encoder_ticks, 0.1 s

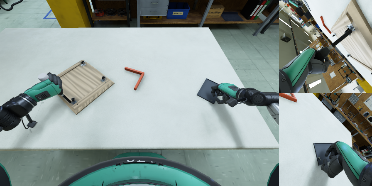R joints -17 46 12 107 54 -46 -11, 428 -393 26, 8 2 -100, 98 20 8, 2, tips 17 35 106, 18 59 108, 6 43 74, -10 40 66, -22 39 60. L joints -40 49 21 118 -29 13 -15, 455 374 163, 96 26 -10, -25 96 12, 0, tips 35 -64 102, 20 -39 66, 5 -37 67, -9 -33 62, -22 -32 59. Torso joints 281. Base. Head 0 52. Camera 111 0 562, 54 0 -84, 0 -100 0
1850,2571,2183,3262,2664,1521,1927,2,17,35,106,18,59,108,6,43,74,-10,40,66,-22,39,60,1594,2610,2286,3392,1717,2197,1877,0,35,-64,102,20,-39,66,5,-37,67,-9,-33,62,-22,-32,59,281,0,0,2048,2049,2640

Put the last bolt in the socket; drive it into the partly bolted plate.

1850,2571,2183,3262,2663,1520,1928,2,17,35,106,18,59,108,6,43,74,-10,41,66,-22,39,60,1595,2607,2287,3387,1718,2202,1876,0,35,-66,102,20,-47,57,5,-45,61,-10,-41,56,-21,-40,48,280,0,0,2048,2050,2640
